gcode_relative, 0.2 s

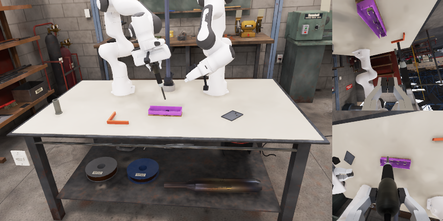R 509 0 322, 0 23 -97, -7 -97 -23, 35. L 479 172 243, -11 -81 -57, 95 -25 17, 2. Camera 1770 240 674, -89 -14 -43, -13 99 -5

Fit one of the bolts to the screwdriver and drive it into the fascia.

T1 G91 G1 X0.0 Y0.0 Z0.0 A0.0 B0.0 C0.0 S0.3
T2 G91 G1 X7.2 Y-24.5 Z-21.3 A-6.0 B4.0 C3.5 S0.0
